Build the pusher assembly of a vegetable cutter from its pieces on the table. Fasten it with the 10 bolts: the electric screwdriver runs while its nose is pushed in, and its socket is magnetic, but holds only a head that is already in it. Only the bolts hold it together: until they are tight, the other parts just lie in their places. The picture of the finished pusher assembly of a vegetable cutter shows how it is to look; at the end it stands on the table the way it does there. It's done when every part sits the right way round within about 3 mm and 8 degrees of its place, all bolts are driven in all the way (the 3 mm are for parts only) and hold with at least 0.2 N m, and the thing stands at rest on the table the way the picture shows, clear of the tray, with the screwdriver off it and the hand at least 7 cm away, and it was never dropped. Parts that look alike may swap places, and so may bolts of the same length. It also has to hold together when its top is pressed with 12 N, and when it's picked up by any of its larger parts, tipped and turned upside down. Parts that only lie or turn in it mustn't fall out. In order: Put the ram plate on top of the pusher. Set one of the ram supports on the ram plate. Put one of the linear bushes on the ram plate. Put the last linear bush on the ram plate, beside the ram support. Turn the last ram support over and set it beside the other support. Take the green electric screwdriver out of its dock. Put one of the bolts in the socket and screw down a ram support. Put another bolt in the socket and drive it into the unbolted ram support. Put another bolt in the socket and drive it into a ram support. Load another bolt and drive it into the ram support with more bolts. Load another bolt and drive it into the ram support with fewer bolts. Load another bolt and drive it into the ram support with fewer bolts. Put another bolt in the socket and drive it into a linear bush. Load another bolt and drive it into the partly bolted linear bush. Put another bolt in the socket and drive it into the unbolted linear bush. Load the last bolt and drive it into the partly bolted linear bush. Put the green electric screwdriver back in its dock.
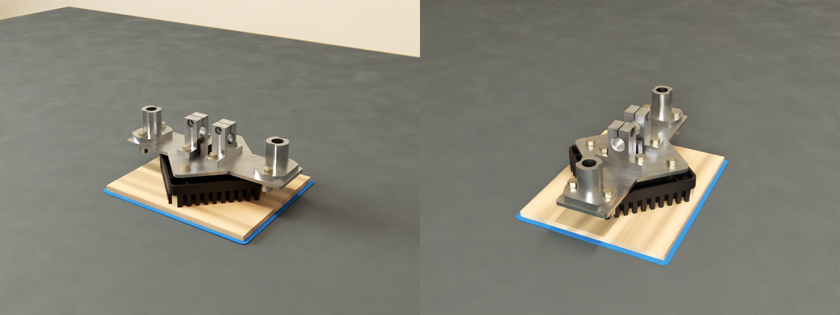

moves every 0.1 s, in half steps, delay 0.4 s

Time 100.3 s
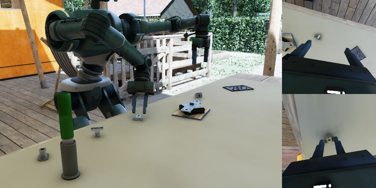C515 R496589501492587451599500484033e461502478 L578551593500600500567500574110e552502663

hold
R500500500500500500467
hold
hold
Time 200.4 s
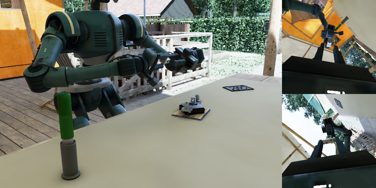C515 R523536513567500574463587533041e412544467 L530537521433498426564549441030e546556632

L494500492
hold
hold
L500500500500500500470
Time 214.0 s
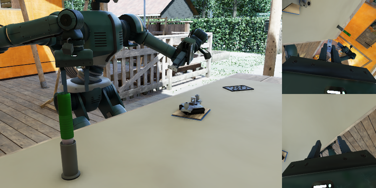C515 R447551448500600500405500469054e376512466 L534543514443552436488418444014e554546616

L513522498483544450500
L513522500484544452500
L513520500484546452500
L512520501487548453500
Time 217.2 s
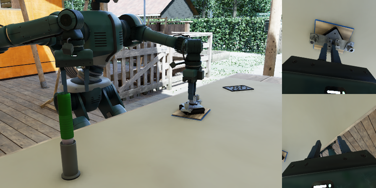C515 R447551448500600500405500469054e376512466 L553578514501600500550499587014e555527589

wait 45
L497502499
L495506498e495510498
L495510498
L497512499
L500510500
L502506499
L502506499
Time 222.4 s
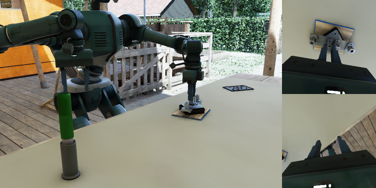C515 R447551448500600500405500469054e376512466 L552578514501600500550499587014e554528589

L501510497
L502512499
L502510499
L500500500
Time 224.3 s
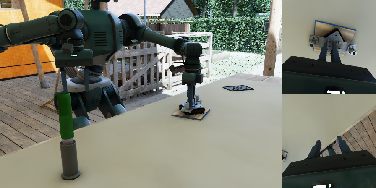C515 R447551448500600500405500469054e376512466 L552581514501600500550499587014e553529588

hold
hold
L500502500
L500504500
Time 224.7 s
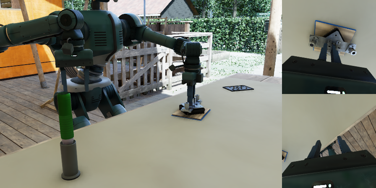C515 R447551448500600500405500469054e376512466 L552580514501600500550499587014e554529589

L502506499
L502506499
L503508501
hold
L503510501
L500500500
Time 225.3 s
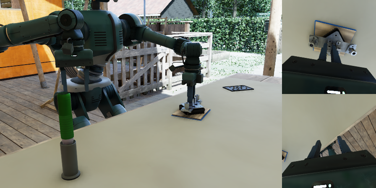C515 R447551448500600500405500469054e376512466 L552581514500600500550500587014e554529589

hold
hold
hold
hold
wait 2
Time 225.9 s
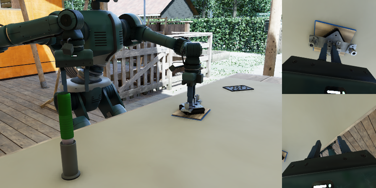C515 R447551448500600500405500469054e376512466 L552581514501600500550499587014e554529589

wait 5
L502498499
L502494499
hold
L500500500
L498504501
hold
hold
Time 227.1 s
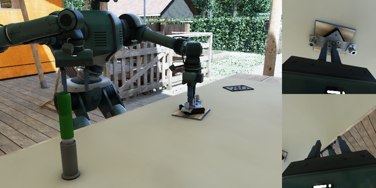C515 R447551448500600500405500469054e376512466 L552580513501600500550499587014e554529588

hold
L500502500
L500504500
L501506502
L501508502
L501510502
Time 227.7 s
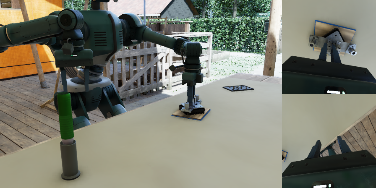C515 R447551448500600500405500469054e376512466 L552581514501600500550499587014e554529588

hold
L500500500500500500500
hold
hold
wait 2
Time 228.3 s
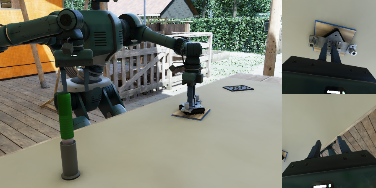C515 R447551448500600500405500469054e376512466 L552581514500600500550500587014e554529589

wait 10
L500498500
L500496500
hold
L500500500
L501502502
hold
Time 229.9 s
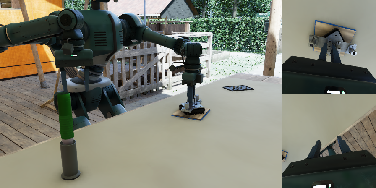C515 R447551448500600500405500469054e376512466 L552581514500600500550500587014e554529589

L500502500
hold
L500504500
L501504502
L501506502
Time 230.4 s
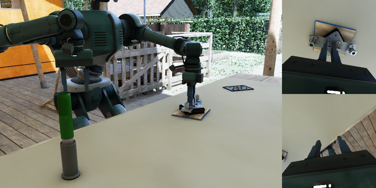C515 R447551448500600500405500469054e376512466 L552581514500600500550500587014e554529589

L501510502
hold
L500500500
hold
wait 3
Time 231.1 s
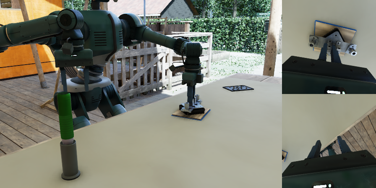C515 R447551448500600500405500469054e376512466 L552581514500600500550500587014e554529589

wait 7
L500498500
L500494500
L502496499
L504500500
hold
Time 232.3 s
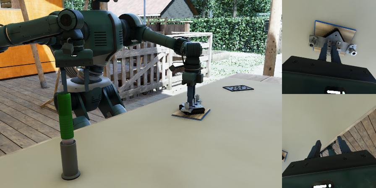C515 R447551448500600500405500469054e376512466 L552581514500600500550500587014e554529589

hold
L500502500
hold
L497506499
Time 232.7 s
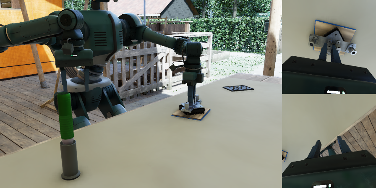C515 R447551448500600500405500469054e376512466 L552580514500600500550500587014e554529589

hold
L498510501
L498512501
L500500500
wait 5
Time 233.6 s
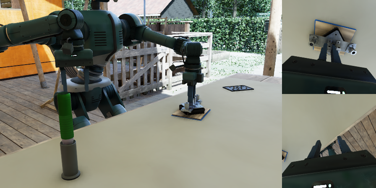C515 R447551448500600500405500469054e376512466 L552580514501600500550500587014e554529589

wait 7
L500496500
L501494502
L496496502
L495500503
hold
L500502500
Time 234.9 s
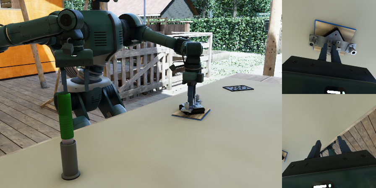C515 R447551448500600500405500469054e376512466 L552580514500600500550500587014e554529589

hold
L500504500
L500506500
L500506500
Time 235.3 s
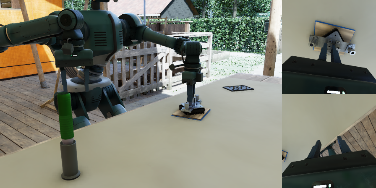C515 R447551448500600500405500469054e376512466 L552580514500600500550500587014e554529589

L500508500
L500510500
hold
hold
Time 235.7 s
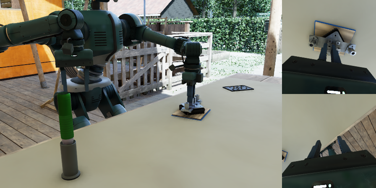C515 R447551448500600500405500469054e376512466 L552580514500600500550500587014e554529589

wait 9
L499506503502500499514
L499506503502500499507
L500504500500500500500
hold
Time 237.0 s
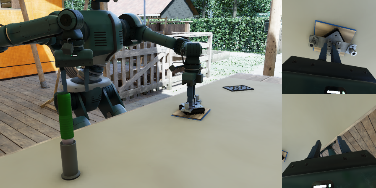C515 R447551448500600500405500469054e376512466 L552581514500600500550500587014e554529589

hold
L501496502
L503492501
L502480499
L499470498
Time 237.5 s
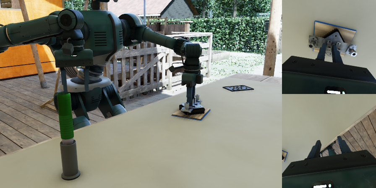C515 R447551448500600500405500469054e376512466 L552582514501600500550500587021e554529589

L497458499
L498448501
L500446500
L499452498
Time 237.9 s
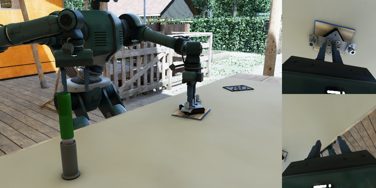C515 R447551448500600500405500469054e376512466 L552579514501600500550500587021e554528589

L499466498
L499478498
hold
L500498500
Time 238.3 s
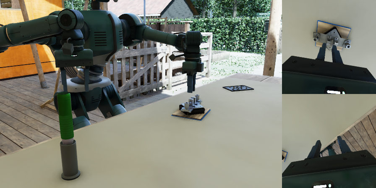C515 R447551448500600500405500469054e376512466 L552568514501600500550500587021e555524589

hold
hold
hold
hold
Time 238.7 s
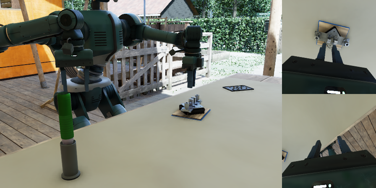C515 R447551448500600500405500469054e376512466 L552564514501600500550500587021e555521588

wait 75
R501498497 L502500504
R503494487500496500500 L505498513
R505486470500490500500 L509496527
R506478450500484500500 L515492546
R506472432500480500500 L522490565
R505468419500476500500 L529488582
R507464409500474500500 L529488591
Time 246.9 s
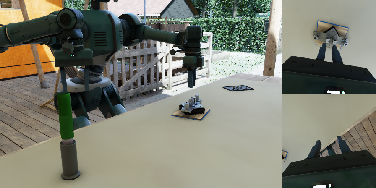C515 R448551446500600500406500467054e377512466 L552564516501600500550500587021e556521589

R510462405498472501500 L531486594
R512460404498472501500 L531484596
R511460402497472499500 L533484600
R508462406497472499500 L533484600
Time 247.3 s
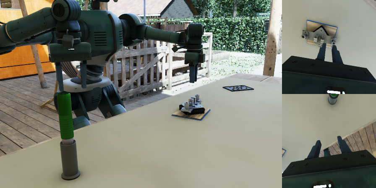C515 R449544431500600501412500452054e383511463 L557562530501600500550500587021e560521602

R506464416498474501500 L532484598
R506470432498480501500 L532484594
R503480453496486502500 L532484594
R502490472496492502500 L531482592
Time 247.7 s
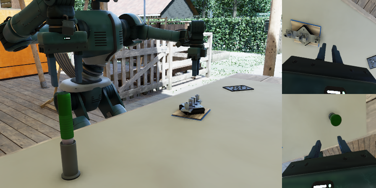C515 R451536411501600501424501436054e398508459 L564558551501600499550500587021e563520622

R500496487 L533482591
L532484585
R499500498 L528486576
L520488562
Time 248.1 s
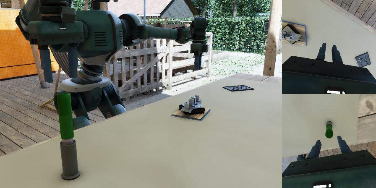C515 R452531398500600501433501426054e415500459 L570555571501600500550500587021e561517642

L515494542
L510498524
hold
hold
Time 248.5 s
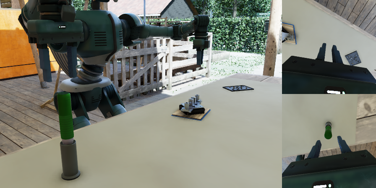C515 R452530397500600500433500425054e417498459 L576552589500600500550500587021e555513657

L500500500
hold
hold
hold
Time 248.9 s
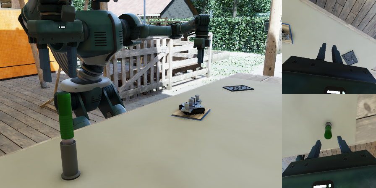C515 R452530397500600500433500426054e417498459 L578551593500600500550500587021e552512662

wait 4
R501506502
R501512502500500500503
R500524500
R502534499499500498493
R503546501
R504556503
R501562502
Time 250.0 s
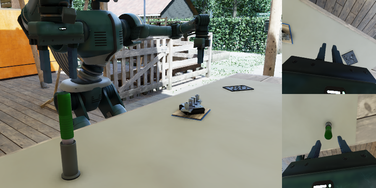C515 R452532397499600500433500426057e416499459 L578551593500600500550500587021e552512662

R499562503
R498558501
R498550501
R500540500
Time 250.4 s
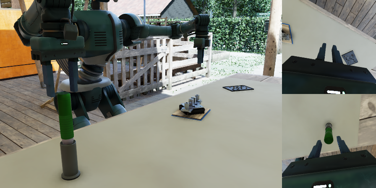C515 R453541398500600499433500426050e413505459 L578551593500600500550500587021e552512662

R500528500
R500518500
R500510500
R500504500
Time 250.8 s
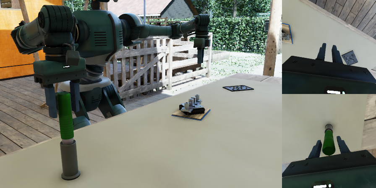C515 R452553398500600500433500426050e410511459 L578551593500600500550500587021e552512662

hold
R500500500500500500460
R500500500500500500460
R500500500500500500460
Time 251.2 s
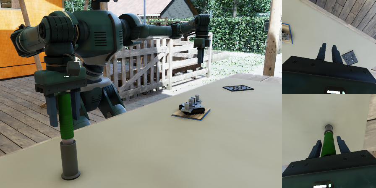C515 R452558398500600500433500426050e409513459 L578551593500600500550500587021e552512662

R500500500500500500460
R500500500500500500467
hold
hold
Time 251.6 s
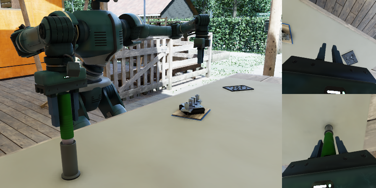C515 R452558398500600500433500426037e409513459 L578551593500600500550500587021e552512662

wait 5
R500498500
R500496500
R502488499
R502478499
R503468501
R502456499
R502444499
R501436502
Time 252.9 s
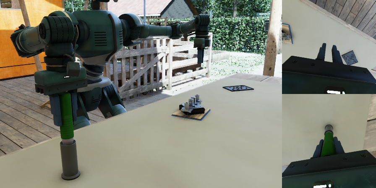C515 R453557398500600500433500426031e409513459 L578551593500600500550500587021e552512662

R500432504
R499430503
R500436500
R502444499
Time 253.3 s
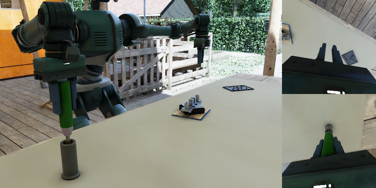C515 R453549398500600500433500426031e411509459 L578551593500600500550500587021e552512662

R502458499
R502470499
R499482498
hold
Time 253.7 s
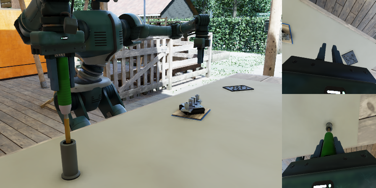C515 R453535398500600500433500426031e414502459 L578551593500600500550500587021e552512662

hold
hold
hold
hold
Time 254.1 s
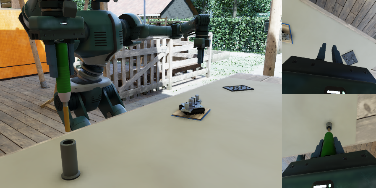C515 R453528398500600500433500426031e418497460 L578551593500600500550500587021e552512662

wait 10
B500501500
B502505500
B505510500
R501496502 B508517500
B511523500
B513528500
